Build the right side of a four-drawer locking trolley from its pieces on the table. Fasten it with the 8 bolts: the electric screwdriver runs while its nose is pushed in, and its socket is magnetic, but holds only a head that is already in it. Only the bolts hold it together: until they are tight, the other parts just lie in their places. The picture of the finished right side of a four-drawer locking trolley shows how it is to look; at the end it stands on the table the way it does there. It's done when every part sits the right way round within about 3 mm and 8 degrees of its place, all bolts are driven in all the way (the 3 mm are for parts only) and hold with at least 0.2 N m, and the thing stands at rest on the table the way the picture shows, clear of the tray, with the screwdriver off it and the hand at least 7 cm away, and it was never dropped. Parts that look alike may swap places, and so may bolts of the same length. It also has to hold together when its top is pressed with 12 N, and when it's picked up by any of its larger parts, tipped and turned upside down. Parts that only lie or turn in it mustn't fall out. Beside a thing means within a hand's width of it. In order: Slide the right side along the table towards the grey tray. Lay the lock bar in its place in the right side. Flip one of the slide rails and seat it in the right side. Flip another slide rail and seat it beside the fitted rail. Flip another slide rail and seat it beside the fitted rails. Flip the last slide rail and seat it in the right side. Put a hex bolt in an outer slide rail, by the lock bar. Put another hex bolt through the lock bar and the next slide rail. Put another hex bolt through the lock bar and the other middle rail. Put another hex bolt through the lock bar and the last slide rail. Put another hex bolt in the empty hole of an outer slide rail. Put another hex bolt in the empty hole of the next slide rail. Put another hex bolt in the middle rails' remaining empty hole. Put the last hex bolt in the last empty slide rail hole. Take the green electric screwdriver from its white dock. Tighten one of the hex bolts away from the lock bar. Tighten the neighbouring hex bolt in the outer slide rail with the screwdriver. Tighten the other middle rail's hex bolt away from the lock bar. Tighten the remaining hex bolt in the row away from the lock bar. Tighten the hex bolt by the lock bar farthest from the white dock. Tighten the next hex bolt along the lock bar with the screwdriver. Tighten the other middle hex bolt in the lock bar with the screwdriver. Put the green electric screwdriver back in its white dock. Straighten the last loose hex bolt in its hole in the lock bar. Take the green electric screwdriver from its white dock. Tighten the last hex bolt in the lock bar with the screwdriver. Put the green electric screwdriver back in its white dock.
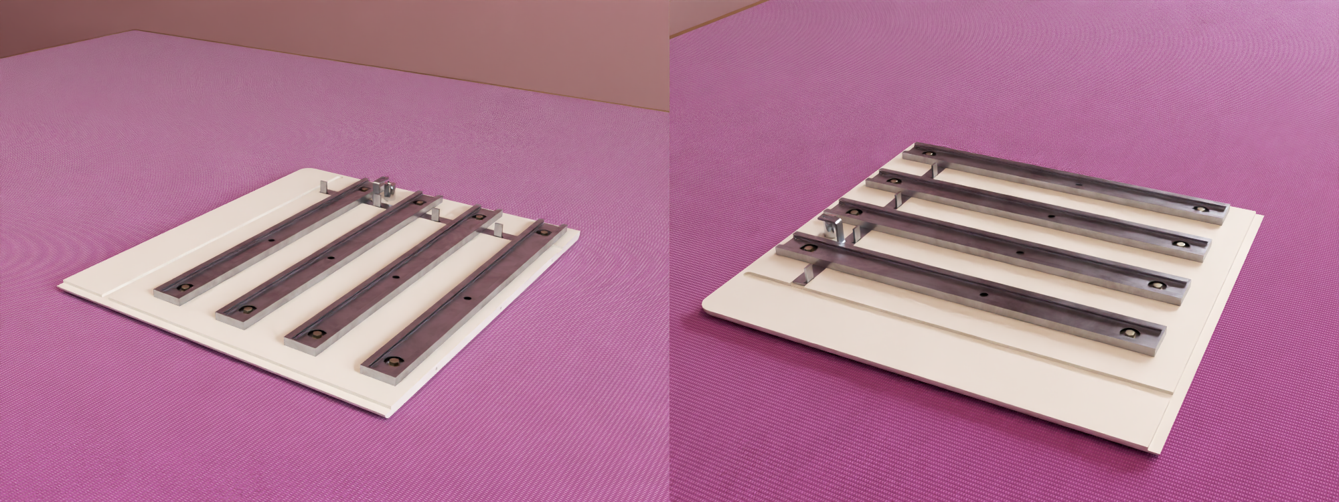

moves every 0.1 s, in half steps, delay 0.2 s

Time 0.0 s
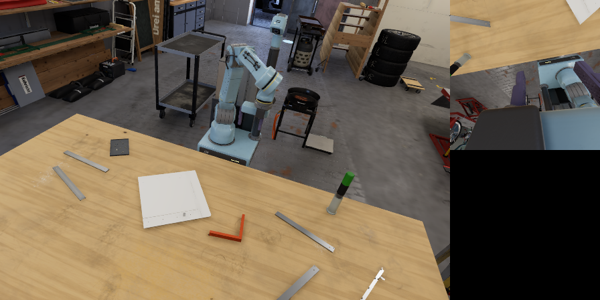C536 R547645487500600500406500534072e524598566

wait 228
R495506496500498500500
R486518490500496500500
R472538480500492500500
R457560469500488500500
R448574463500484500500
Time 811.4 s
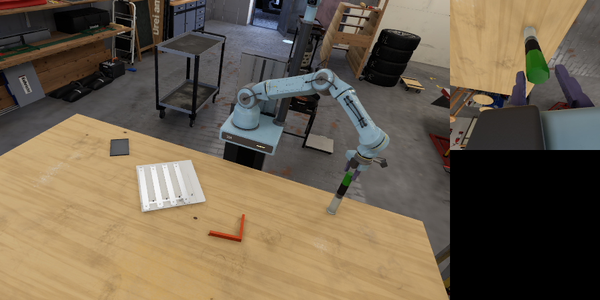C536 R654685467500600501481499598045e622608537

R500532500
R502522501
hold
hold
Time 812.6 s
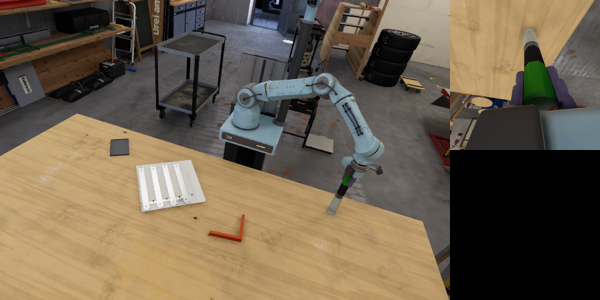C536 R654692467500600501482499598032e623611536

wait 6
R501496498
R499482496
R499462496
R500440500
R501424502
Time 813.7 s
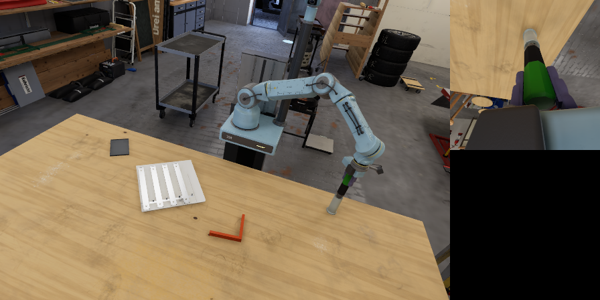C536 R654688467500600501482499598032e622609536

R499420502
R498422501
R494424500500498500500
R481432501500494500500
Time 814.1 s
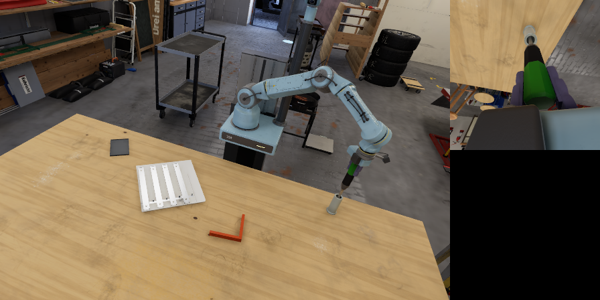C536 R654672467500600500482500598032e619602538

R449458504500488500500
R419484509500480500500
R402498510500476500500e458446517
R398500509502474501500
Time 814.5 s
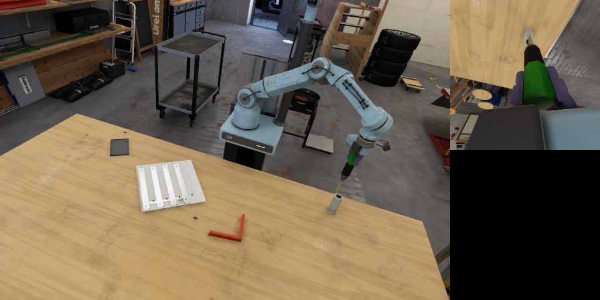C536 R644663468500600500472500596032e613593541

R402502510502474501500
R400502508502474501500
R398502509500474500500
R398502509500476500500
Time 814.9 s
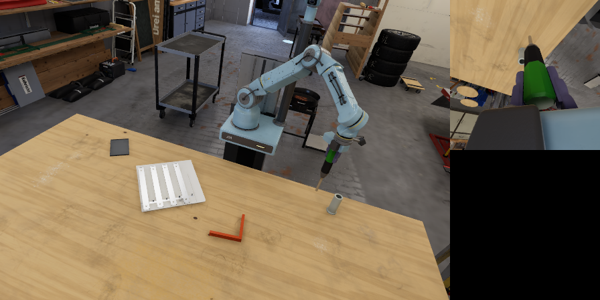C536 R621664470500600500454500589032e602582543

R393502510502474501500
R396502508502474501500
R396504508499474502500
R397506511499474502500
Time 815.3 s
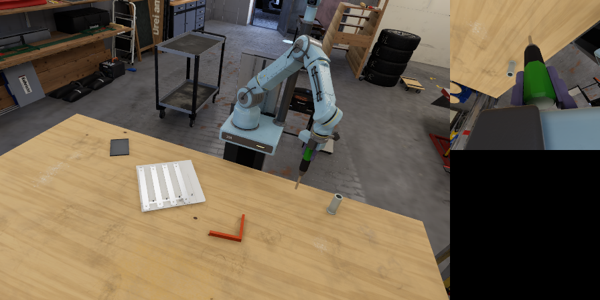C536 R598665472501600500437500578032e589575543

R395506510502474501500
R394502508502476501500
R395502510500476500500e453488497
R395502512500474500500
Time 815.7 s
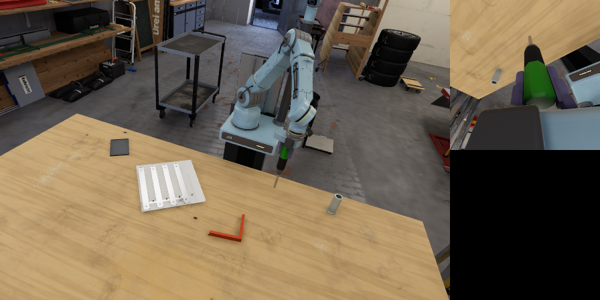C536 R575667473500600500423500564032e577571542

R395502512499474502500
R395500510499474502500
R395500510500474500500
R396500507500474500500
